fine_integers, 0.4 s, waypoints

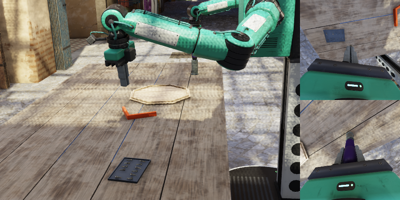R 382 -530 177, 0 -1 -100, -35 -94 1, 33. L 549 633 274, -4 -15 -99, -32 -93 15, 2. Base. Camera 268 1773 589, 17 -94 -31, -99 -16 -5
38201,-53006,17706,30797,-5554,52,3340,54860,63291,27442,29492,-4922,-221,165,0,0,0

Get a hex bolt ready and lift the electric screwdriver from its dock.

38357,-53045,21903,30941,-5560,22,2340,54813,54039,28591,26708,-7693,82,0,-1,3,-2
